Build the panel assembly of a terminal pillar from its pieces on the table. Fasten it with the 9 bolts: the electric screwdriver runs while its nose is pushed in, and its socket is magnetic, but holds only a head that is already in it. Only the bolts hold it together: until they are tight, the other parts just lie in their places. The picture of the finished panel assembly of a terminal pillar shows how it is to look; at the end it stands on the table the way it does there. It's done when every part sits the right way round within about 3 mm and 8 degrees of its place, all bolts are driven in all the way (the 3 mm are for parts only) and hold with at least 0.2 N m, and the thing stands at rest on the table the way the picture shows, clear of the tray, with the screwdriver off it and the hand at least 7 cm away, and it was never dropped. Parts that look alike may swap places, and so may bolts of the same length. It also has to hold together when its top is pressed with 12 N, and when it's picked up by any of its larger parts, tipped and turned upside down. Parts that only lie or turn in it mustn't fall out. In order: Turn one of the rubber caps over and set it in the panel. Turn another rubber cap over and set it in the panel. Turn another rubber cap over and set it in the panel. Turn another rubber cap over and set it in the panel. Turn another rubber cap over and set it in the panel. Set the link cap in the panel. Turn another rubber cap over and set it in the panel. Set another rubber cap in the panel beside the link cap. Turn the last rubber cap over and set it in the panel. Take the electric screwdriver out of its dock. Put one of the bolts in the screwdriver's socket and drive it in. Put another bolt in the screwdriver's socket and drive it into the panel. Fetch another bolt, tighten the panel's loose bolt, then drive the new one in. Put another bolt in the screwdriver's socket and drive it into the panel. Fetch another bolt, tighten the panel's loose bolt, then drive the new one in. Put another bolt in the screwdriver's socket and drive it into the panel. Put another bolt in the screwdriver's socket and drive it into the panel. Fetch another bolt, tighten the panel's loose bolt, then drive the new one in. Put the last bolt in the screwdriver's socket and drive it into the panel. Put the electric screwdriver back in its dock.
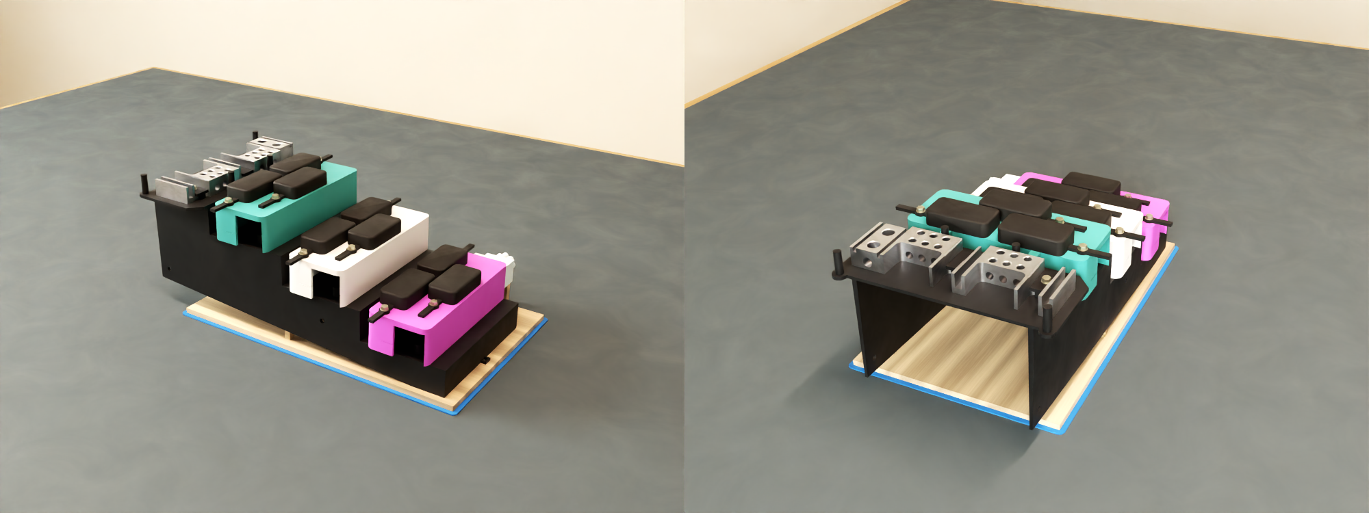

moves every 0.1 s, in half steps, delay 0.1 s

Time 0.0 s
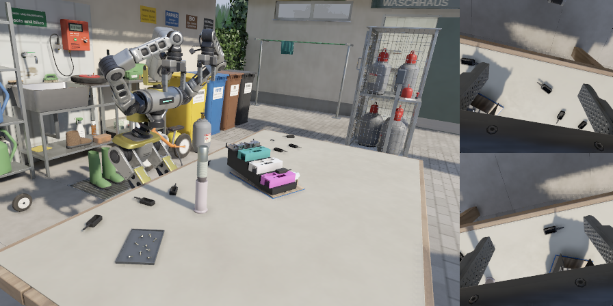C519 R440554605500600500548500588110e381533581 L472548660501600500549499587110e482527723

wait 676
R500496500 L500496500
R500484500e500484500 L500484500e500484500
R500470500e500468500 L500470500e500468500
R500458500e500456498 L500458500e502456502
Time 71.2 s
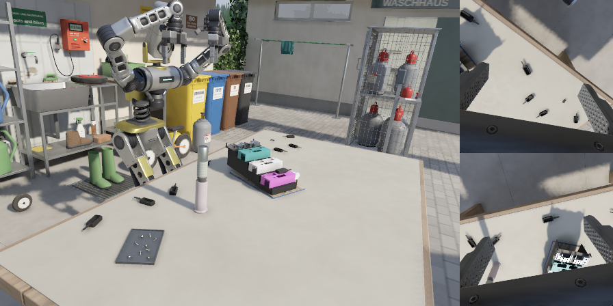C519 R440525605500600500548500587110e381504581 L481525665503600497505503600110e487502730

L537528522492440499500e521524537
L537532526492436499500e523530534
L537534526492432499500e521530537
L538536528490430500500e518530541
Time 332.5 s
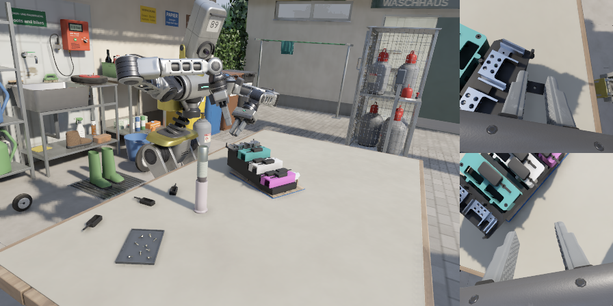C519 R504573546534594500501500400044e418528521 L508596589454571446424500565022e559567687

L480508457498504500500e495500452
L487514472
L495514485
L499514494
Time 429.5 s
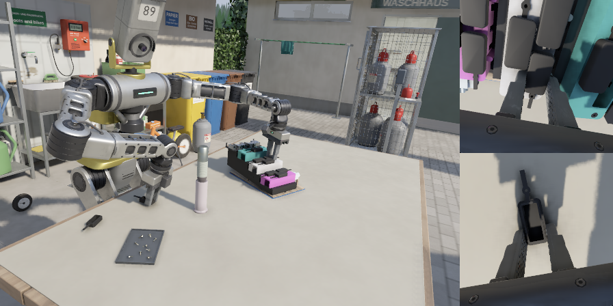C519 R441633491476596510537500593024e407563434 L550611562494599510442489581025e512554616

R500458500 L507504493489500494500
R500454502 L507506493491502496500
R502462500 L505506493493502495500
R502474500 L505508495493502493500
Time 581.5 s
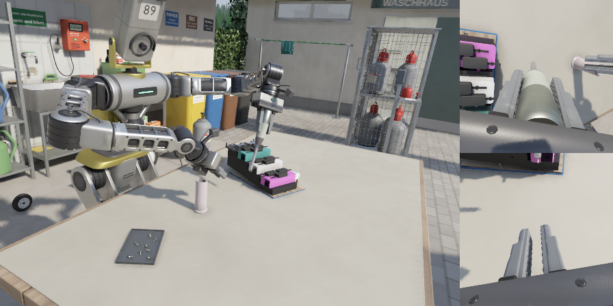C519 R499604491551569551580484441012e408557433 L536574522492594467417475450034e514544605

R442482417462472503500 L571516530524500477500
R442490419462470505500e457468489 L555518524519500482500
R444496419462470505500 L542518517514500485500
R444506415463468507500 L522516508
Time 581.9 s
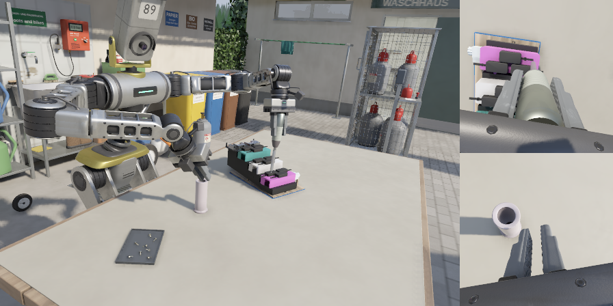C519 R487601473540583539590472466012e397550430 L550578528506598483415496448034e514540600

R443514413465468508500 L508514501504500497500
R444516415467466508500
R442522419467466510500
R443530423470466512500
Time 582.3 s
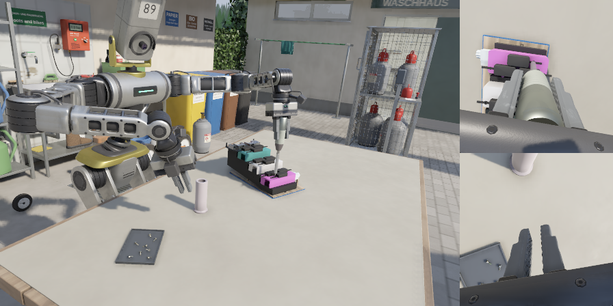C519 R474604454528593525596472498012e389548429 L552580529509599486415500448034e514541599

R447538422472466513500
R449542422472466513500
R449542424474468513500
R452544427476470515500
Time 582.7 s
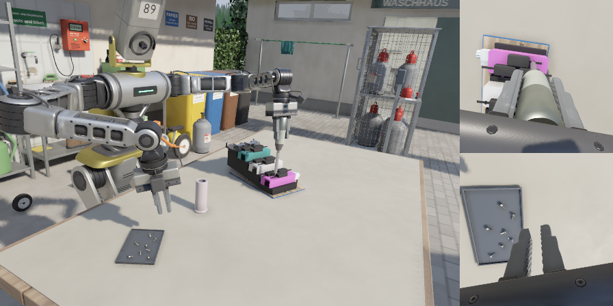C519 R463612437514599509595483528012e384548429 L552580529509599486415500448034e514541599

R455548431481472516500e496502501
R464546448484476513500 Le500502500
R473540464489482508500e498506500
R482532479493490505500
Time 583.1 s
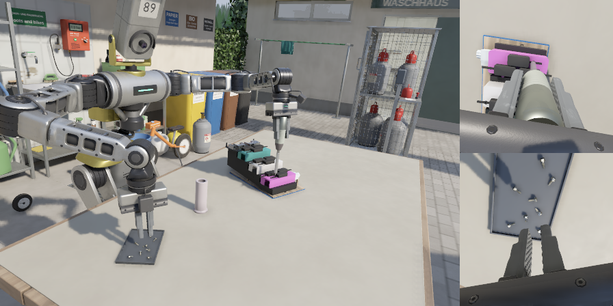C519 R454623424504600498588498547012e382550429 L552580529509599486415500448034e514540599

R494518487496496503500
R499512494
hold
hold
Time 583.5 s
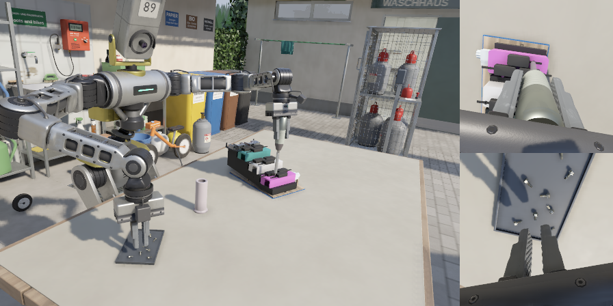C519 R453626421502600496586500550012e383551429 L552580529509599486415500448034e514540599

hold
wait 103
R500504500 L498502500
R500508500 L496506501
R500516498498498500500 L496508501
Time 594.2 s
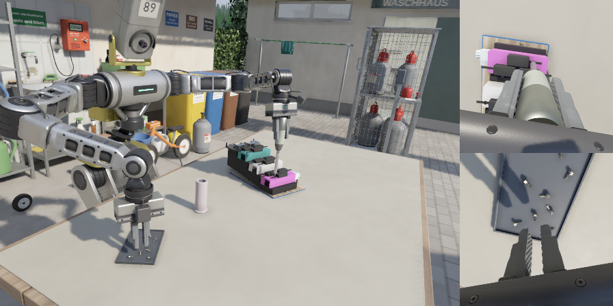C519 R453627421502600496587500550012e383551429 L552581529509599486415500448034e514541599

R500522498 L498504500
R500524498 L500502500
R502520500
R502514500 L500500500
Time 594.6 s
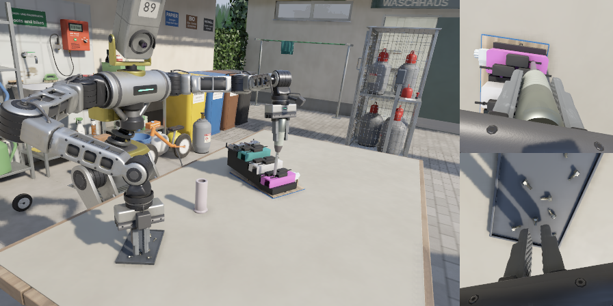C519 R453631421502600495586501551012e384552429 L552582529509599486415500448034e514541599

R500510500 L500502500
R500508500
R500508500 L500504500
R500506500 L500506500
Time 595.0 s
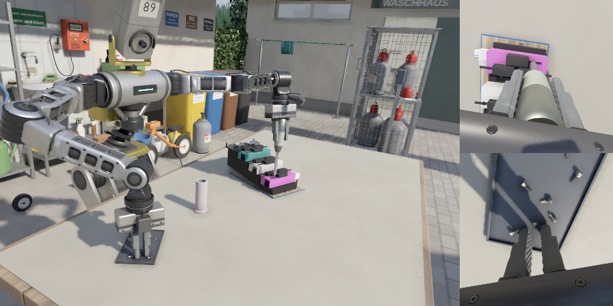C519 R453634421502600495586501551012e385553429 L552582529509599486415500448034e514541599

R500504500
R500502500 L500506498
hold
hold
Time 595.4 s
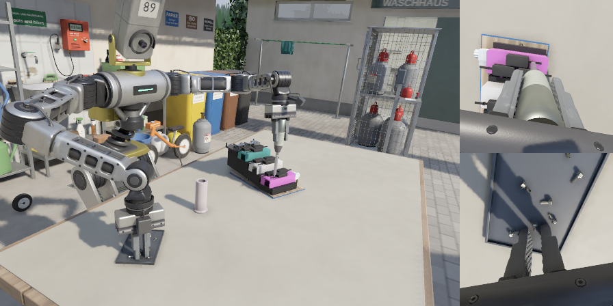C519 R453634421502600495586501551012e385553429 L551582529509599486415500448034e514541599

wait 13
L502502500
R500502498 L502496500
L502496500
R500502498500502498495
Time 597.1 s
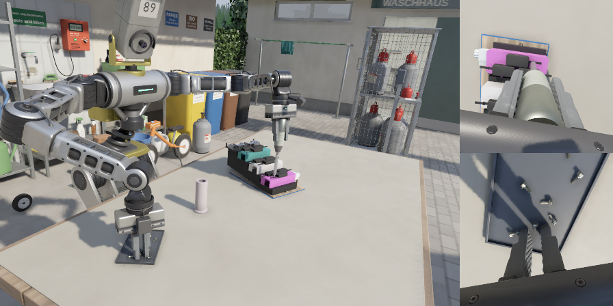C519 R453634421502600495586501551012e385554429 L552582529508599486415500448034e514541599

hold
R500502500500500500500
L500500498
hold
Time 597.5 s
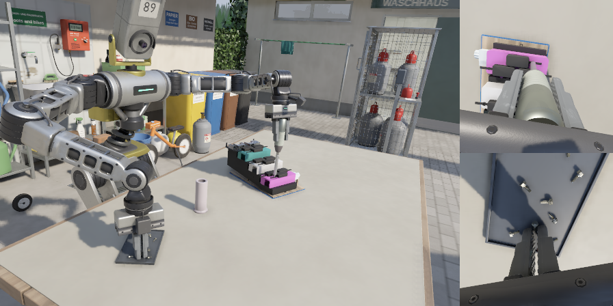C519 R453634421502600495586500550005e384554429 L552582528509599486415500448034e514541599

L500502500
L502506500
hold
R498500502 L500500500
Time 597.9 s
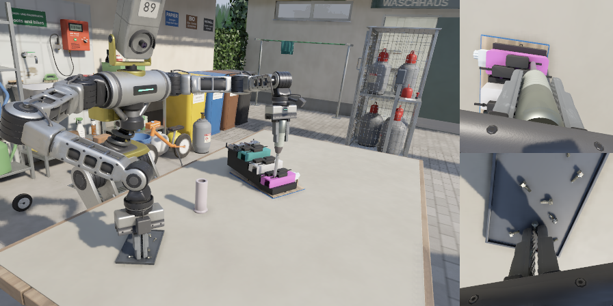C519 R453634421502600495586500550005e384554429 L552583528508599486415500448034e514542599

hold
R497500505
R497498507
R497498507
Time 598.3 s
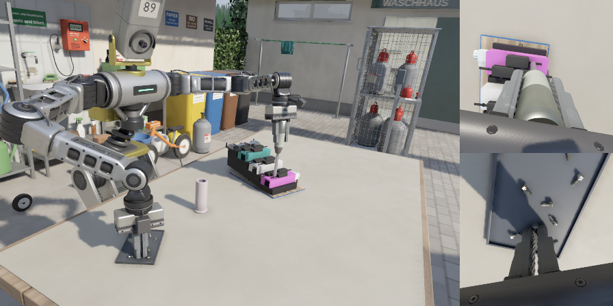C519 R452634422502600495586500550005e384553429 L552583528508599486415500448034e514542599

R499500504
R500502500
R500504500
hold
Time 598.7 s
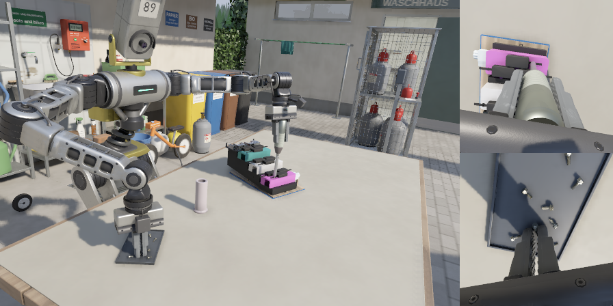C519 R452634422502600495586500550005e384553429 L552583528508599486415500448034e514542599

R500502500500500500495
L500498500
hold
hold
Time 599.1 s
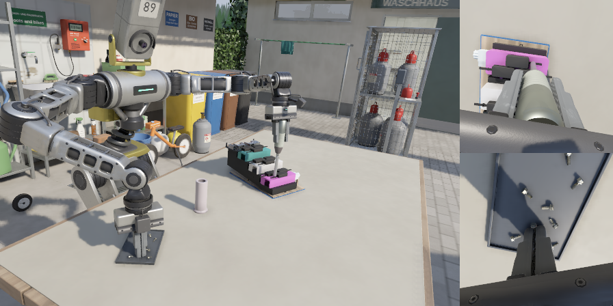C519 R452634422502600495586500550001e384553429 L552583528508599486415500448034e514542599

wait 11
L500500500
L498506500
L498510500
L500512500
L502514500
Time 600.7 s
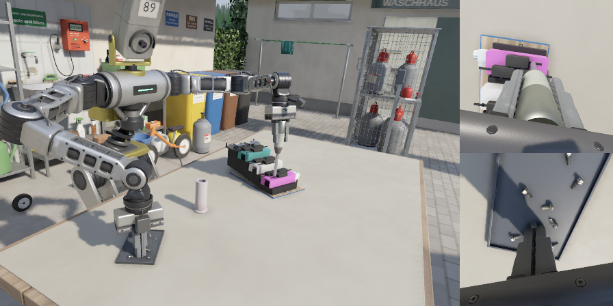C519 R452634422503600495586500550001e384553429 L552584529509599486415500448034e514542599

hold
L500512500
L500514500
hold
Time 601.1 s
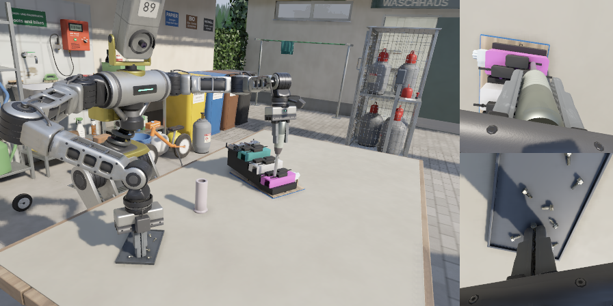C519 R452634422503600495586500550001e384553429 L552584529509599486415500448034e514542599

L500514500
R500502500 L500514500
hold
L500514500
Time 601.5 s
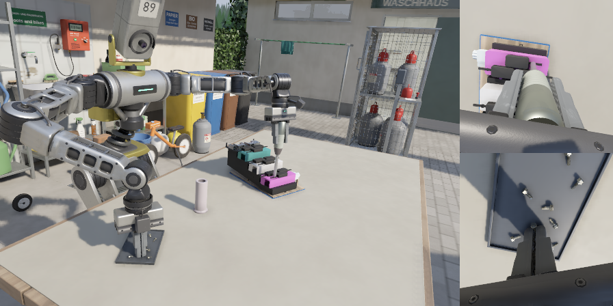C519 R452634422503600495586500550001e384553429 L552585529509599486415500448034e514543599

hold
L500512500
hold
L500510500
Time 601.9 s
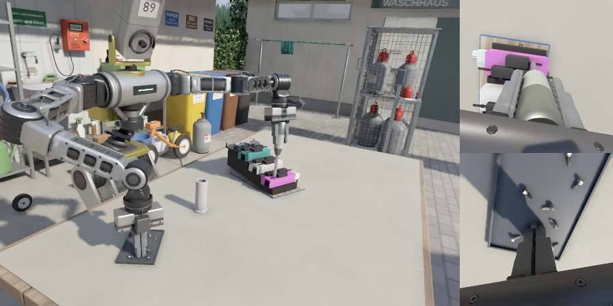C519 R452634422503600495586500550001e384553429 L552585529509599486415500448034e514543600

hold
L502506500
L502502500
L502500500
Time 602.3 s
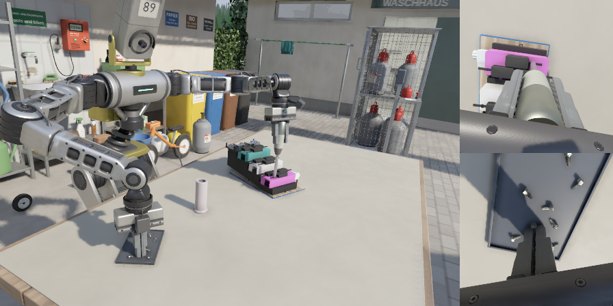C519 R452634422503600495586500550001e384553429 L552584529509599485415500448034e514542599

L500502500
hold
hold
hold
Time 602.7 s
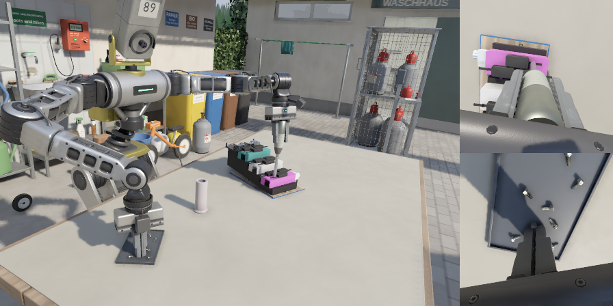C519 R452634422502600495586500550001e384553429 L552584529509599485415500448034e514542599

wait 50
R500500500 L500502500
R503492504 L500496498
R508480509502504498500 L500492498
R514466520505510495500 L500486498
R521456535511514492500 L498482498
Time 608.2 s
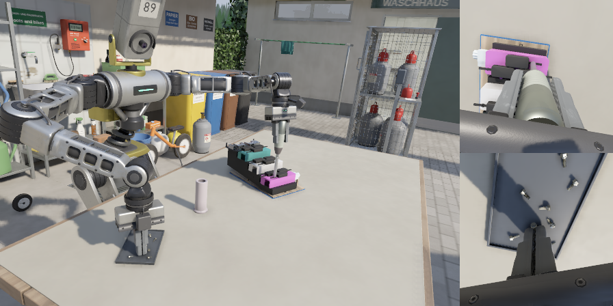C519 R453632423503600496587500549001e383553429 L552584528508599486415500448034e514542599

R531448547514520489500 L498480498498500500500
R539444560518526487500 L491480498496500503500
R548444573522530486500 L477472496491500508500
R551446578524532485500 L460464493486500513500
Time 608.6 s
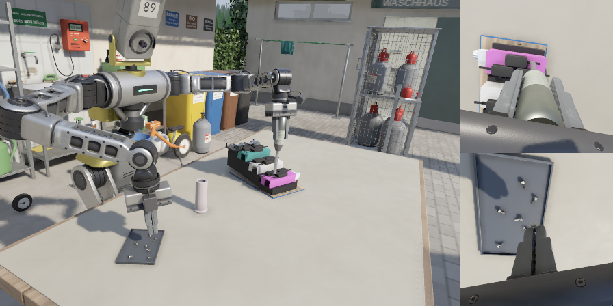C519 R459621433511599505593488535001e383551429 L551580528508598484415498448034e514541599

R553448578526532487500e520488500 L443458486481500520500
R552450576528532489500 L430458482476500525500
R553456578528534489500 L423464478474500527500
R553464580530534488500 L427472479476500527500
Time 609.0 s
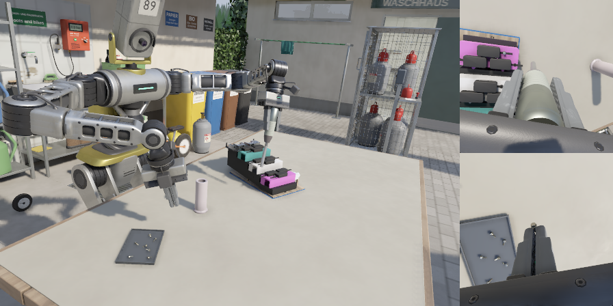C519 R471609450523595519597475508001e387549429 L539572525495595470416480450034e514540604

R555472579533534490500 L440478481480500522500
R556480583535534492500e535506504 L455486486484500515500
R561488587537532493500 L472494491490500510500
R563492588538532495500 L485500495
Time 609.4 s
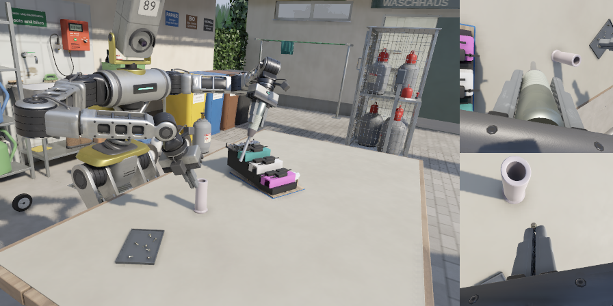C519 R483603468536587534592471476001e394550430 L526567521480588456421459454034e514544609

R565498588540530495500
R564506584540528495500
R559512581540528499500
R555516577538526499500e546530520
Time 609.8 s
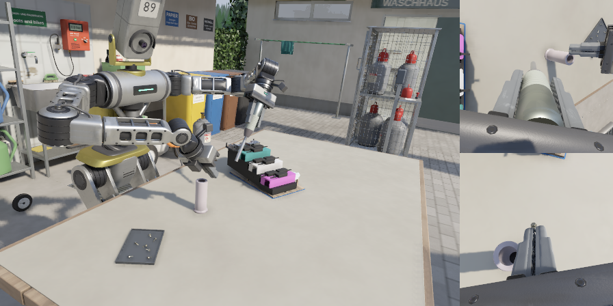C519 R497603488548573548583480448001e405556432 L524567520478586454422457455034e514545609

R547518569535522500500
R536516554529516501500
R525512536520510498500
R514508522512506498500
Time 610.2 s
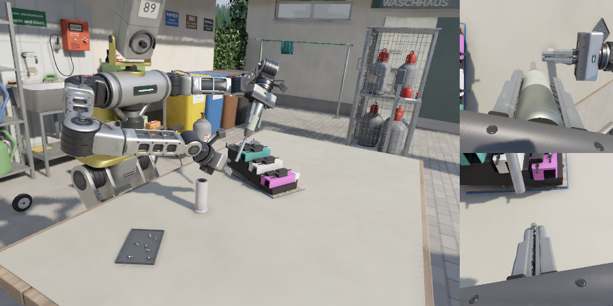C519 R507606503556560557573497432001e414562437 L524567520478586455422457455034e514545609

hold
R500500502
R498500500500500500500
hold
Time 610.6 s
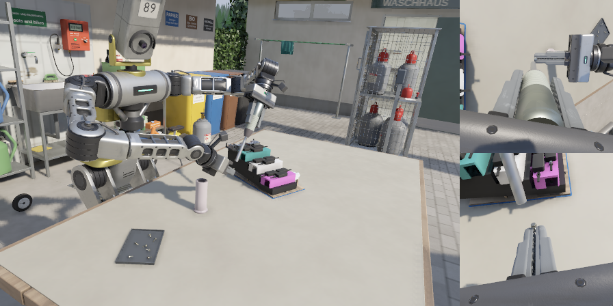C519 R509607506558556559571500430001e415565438 L524567520478586455422457455034e514545609

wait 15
L498500500
L497504496
L496508491
L495512485
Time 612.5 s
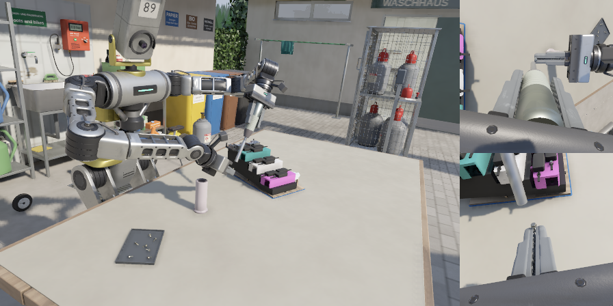C519 R509607506558556559571500430001e415565438 L524568520478586454422457455034e514545609

L493516485
L492516489
L493512493
R500498500 L495506497
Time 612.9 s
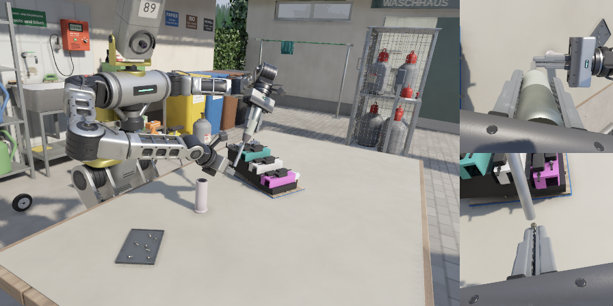C519 R509607506558556559571500430001e415565438 L522571517478586455422457455034e514547607

L497504496
L497508496
L497512496
L495516495
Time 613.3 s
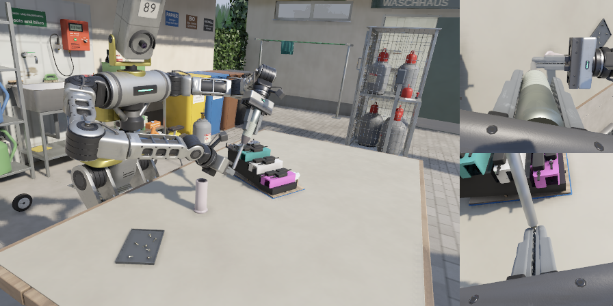C519 R509607506558557559571501430001e415565438 L522573516478586454422457455034e514548607

L495516493
L497514494500500500500
hold
L496506499
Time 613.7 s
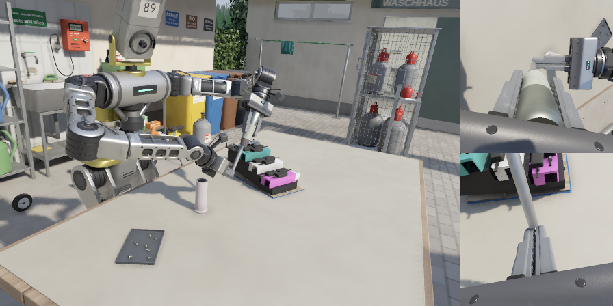C519 R509608505557558558571501429001e415564438 L521575515478586454422456455034e514548606

hold
L494504499
hold
L495504497
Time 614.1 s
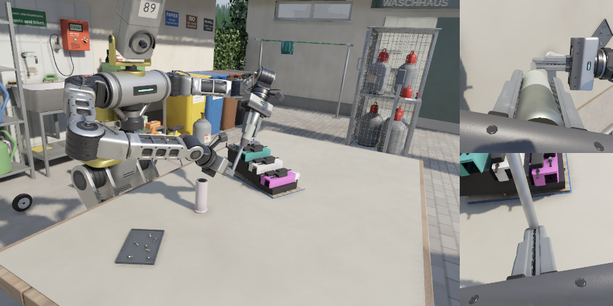C519 R509608505557558558571501429001e415564438 L521575515479586454422457455034e514548607

L497502496
L500492500
L503486504
L503490504
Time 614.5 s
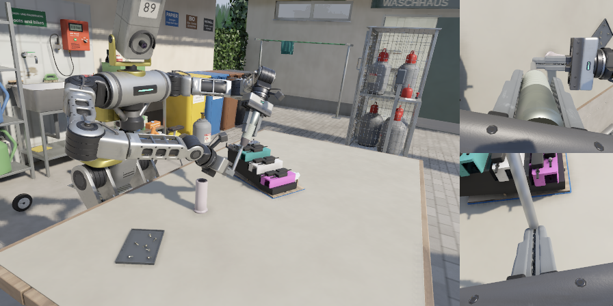C519 R509608505558557558571501429001e415564438 L521574515479587455422457455034e514548606

hold
hold
hold
hold
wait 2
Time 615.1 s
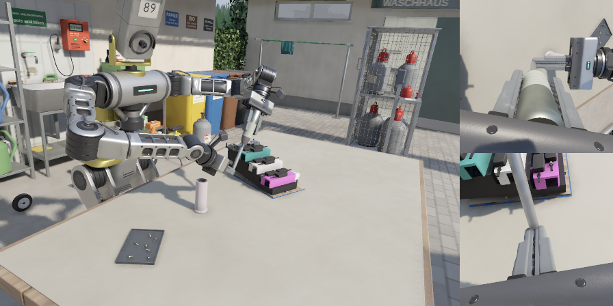C519 R509607506558556559571500430001e415564438 L522573516478586455422457455034e514547606

L500496500498500502500
hold
hold
hold
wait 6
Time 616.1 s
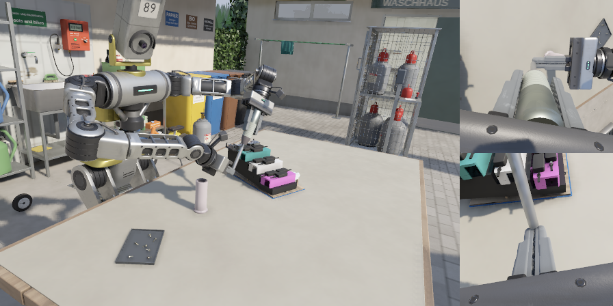C519 R509607506558556559571500430001e415565438 L522573516478586455422456455034e514548606

hold
hold
hold
hold
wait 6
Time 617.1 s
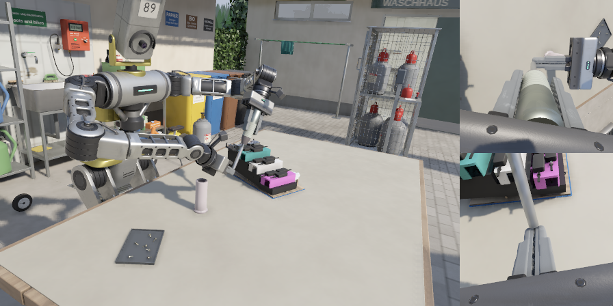C519 R509607506558556559571500430001e415565438 L522573516478586455422456455034e514547606

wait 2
R500502502500500500514
R500502502500500500512
L500500502
hold
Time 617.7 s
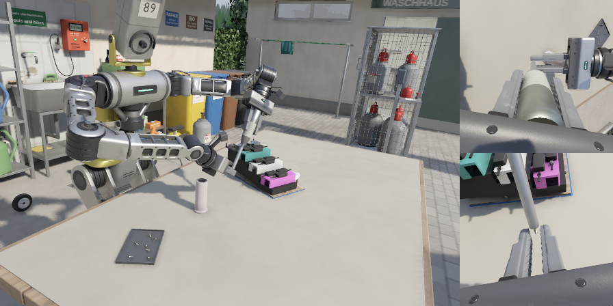C519 R509607506558556559571501430012e415565438 L522573516477586454422456455034e514548606

R500498498 L500496502
R495494493 L505488503
R492490489500502502500 L507482507502500498500
R490490488503504508500 L510486508503500495500
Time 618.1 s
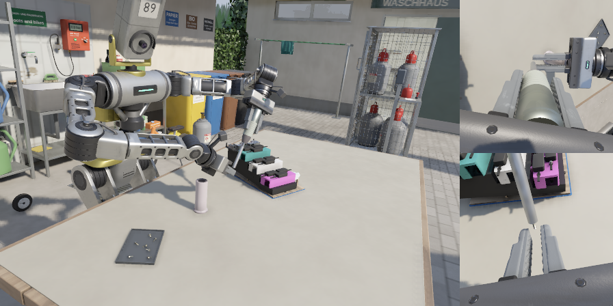C519 R508606505558556559571501429012e415564438 L523571516478586454422456455034e514547607

R487494486506510513500 L519494515507500493500
R484492479510516521500 L533502526516500485500
R478488469514522530500 L547510536524500477500
R472484460519530537500 L559522544529500470500
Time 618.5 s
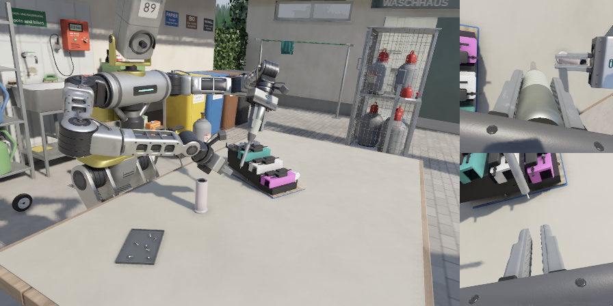C519 R505604501556560557563514423012e412562436 L528571521486592462419468452034e514544606

R469486453519536539500 L563530545531500468500
R467484451519536539500 L551532535526500475500
R466484449520538541500 L533530523517500483500
R466486449517538540500 L517524513508500490500
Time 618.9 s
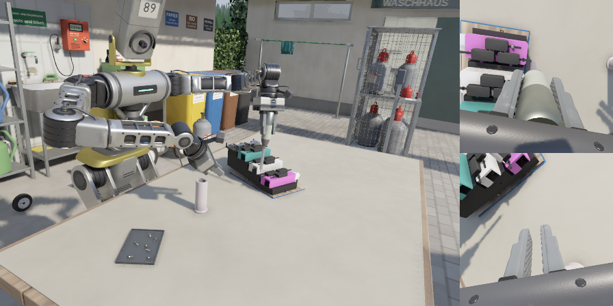C519 R498601490551568552532541415012e406556433 L540578529505598482415495448034e514541605

R465488452515540538500e472468491 L505516507503500495500
R465492452515542538500
R464494450517542538500 L500500500
R464496450515544536500
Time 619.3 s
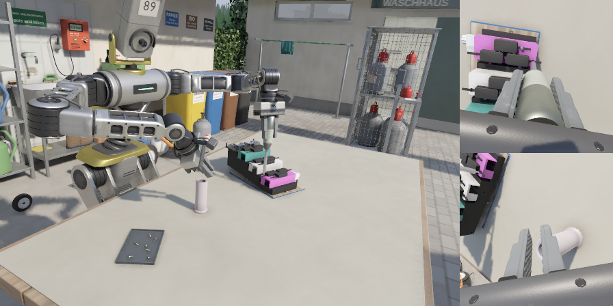C519 R491599479545577546491555417012e399549430 L542581530509598485415499448034e514542606

R465496452512544534500
R465500452512546534500
R464502450512548534500
R464504450510548533500
